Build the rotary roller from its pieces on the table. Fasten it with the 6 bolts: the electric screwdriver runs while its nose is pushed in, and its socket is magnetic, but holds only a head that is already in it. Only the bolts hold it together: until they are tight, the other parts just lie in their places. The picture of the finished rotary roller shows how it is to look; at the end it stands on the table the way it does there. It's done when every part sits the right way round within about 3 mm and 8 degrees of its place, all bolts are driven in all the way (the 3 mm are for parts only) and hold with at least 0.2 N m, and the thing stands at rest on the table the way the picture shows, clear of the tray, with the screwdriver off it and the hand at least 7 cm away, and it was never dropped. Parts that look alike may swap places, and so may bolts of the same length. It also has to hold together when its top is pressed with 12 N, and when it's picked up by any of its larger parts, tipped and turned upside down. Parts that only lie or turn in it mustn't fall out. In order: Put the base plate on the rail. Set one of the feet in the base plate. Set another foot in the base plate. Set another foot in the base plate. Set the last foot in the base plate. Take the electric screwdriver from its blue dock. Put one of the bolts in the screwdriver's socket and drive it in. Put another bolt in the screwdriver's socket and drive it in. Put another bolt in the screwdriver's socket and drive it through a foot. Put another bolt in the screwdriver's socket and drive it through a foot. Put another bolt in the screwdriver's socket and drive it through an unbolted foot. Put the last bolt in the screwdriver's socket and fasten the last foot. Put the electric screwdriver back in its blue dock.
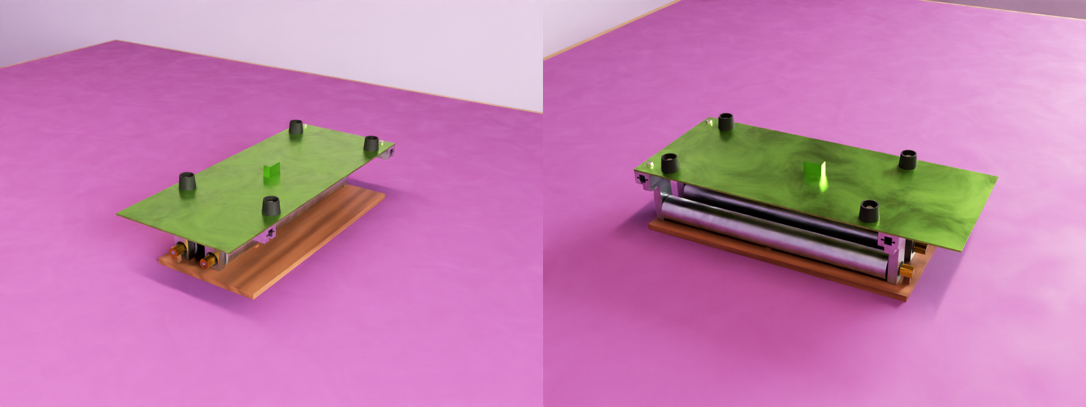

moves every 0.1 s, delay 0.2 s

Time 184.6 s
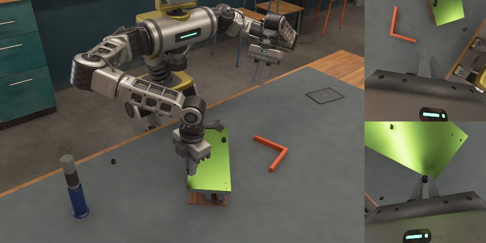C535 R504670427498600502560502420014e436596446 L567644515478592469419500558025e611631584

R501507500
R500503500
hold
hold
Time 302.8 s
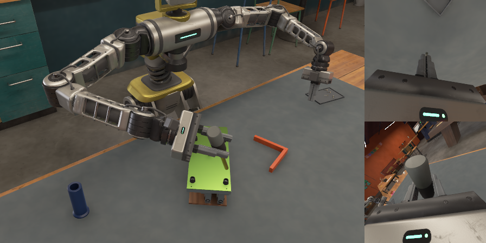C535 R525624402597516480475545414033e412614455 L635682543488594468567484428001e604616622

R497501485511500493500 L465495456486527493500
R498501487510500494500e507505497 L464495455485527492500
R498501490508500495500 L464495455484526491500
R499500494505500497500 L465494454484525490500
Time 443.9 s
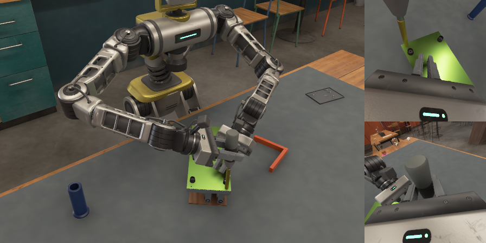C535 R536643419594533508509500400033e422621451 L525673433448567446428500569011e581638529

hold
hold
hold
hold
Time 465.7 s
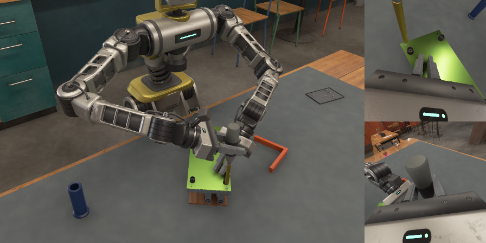C535 R536636419594534509509500400033e422619451 L525675433448566446428500569011e580639530

R500481501 L510479510504497501500
R501487501 L517483518506495502500
L525491526508493503500
R500498500 L531498533511491504500
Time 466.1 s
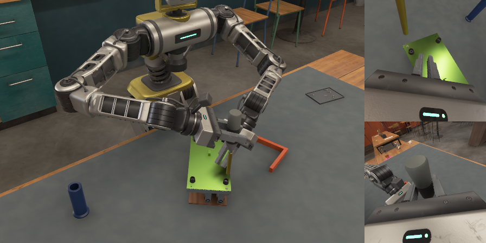C535 R536627419594534509509500400033e422615450 L527668435449568447426498568011e584635530

L535503538512490505500
L536505541513489505500
L538506542513489504500
R500499500 L539506541513489504500
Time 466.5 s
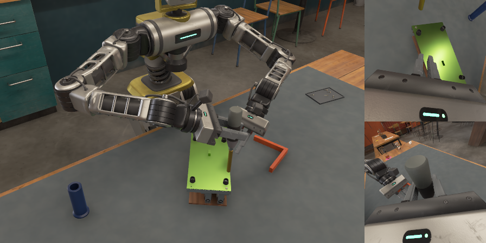C535 R537625419594534509509500400033e422614450 L540666448452573451419485556011e595633541

L539507541513489504500
L537507542513488504500
L536508542512488503500
L537509541512488502500
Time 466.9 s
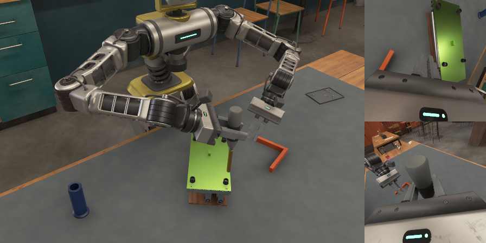C535 R537625419594533509509500400033e422614450 L557668466456579457412471537011e605632557

L538508540512487502500
L538508540512487503500
L538508540511487502500
L538508539511487502500
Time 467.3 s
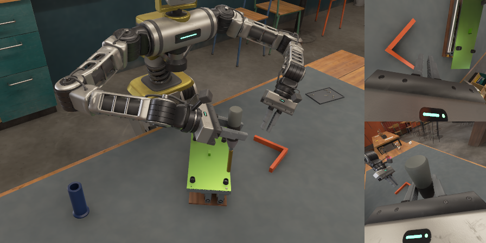C535 R537625419594533509509500400033e422614450 L573672483461584464408463514011e611629573

L537507539511487501500
L537506540511486501500
L537505539511486501500
L537505539511486501500
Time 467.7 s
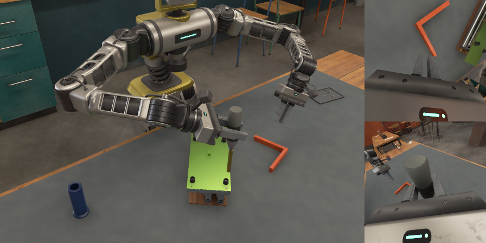C535 R537625419594533509509500400033e422614450 L590675500465589470409460490011e612626588

L537505539510486500500
L537505540510486499500
L537505540510486499500
L537505539510486499500
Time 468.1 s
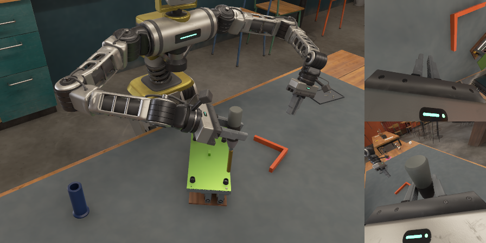C535 R537625419594533509509500400033e422614450 L606677516470593478414463465011e612622600

L537506540509485499500
L536506541509485499503
L537506541509485498500
L539506541509485498496
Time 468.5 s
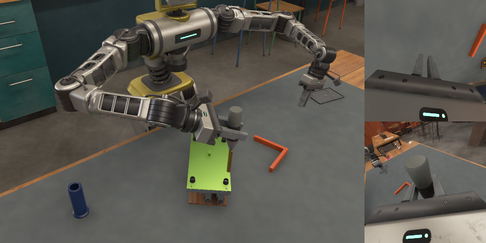C535 R537625419594533509509500400033e422614450 L623679533475596485424471442011e610618608

L540506540508485497500
L539506540508485497500
L539505540508485497500
L539505539508485497500
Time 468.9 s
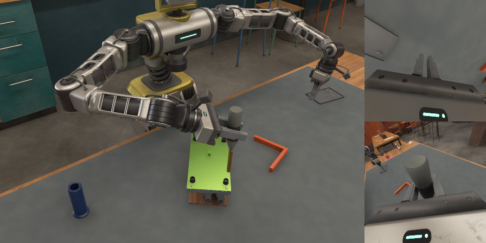C535 R537625419594534509509500400033e422614450 L640682550481598492438481423010e609616612

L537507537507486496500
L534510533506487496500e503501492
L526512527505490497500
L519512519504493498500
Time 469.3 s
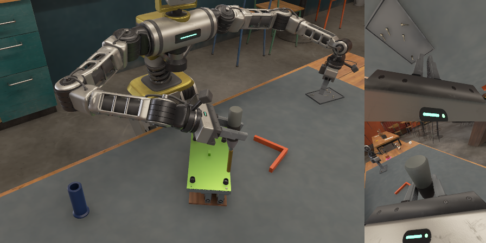C535 R537625419594534509509500400033e422614450 L657684566486599499456493410010e609617611

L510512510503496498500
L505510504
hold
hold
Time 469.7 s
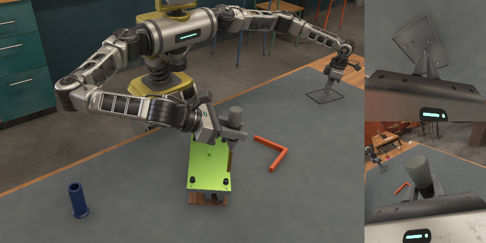C535 R537625419594534509509500400033e422614450 L666689575489599503467500406010e610618608

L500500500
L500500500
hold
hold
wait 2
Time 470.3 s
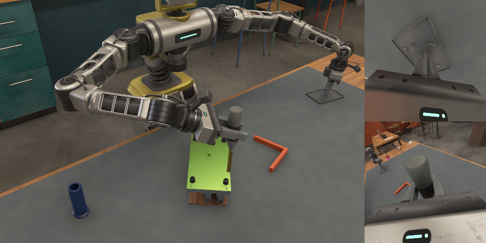C535 R537625419594533509509500400033e422614450 L666691575490599504467500405010e610619607

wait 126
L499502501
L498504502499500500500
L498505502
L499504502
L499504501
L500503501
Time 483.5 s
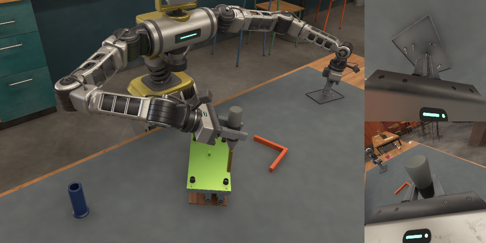C535 R537625419594533509509500400033e422614450 L665692576490599503467499405010e610619608

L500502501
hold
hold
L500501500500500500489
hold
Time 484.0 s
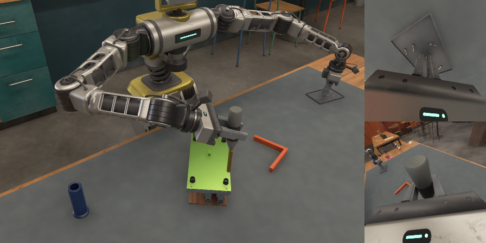C535 R537625419594533509509500400033e422614450 L665693576490599503467499405010e610619608

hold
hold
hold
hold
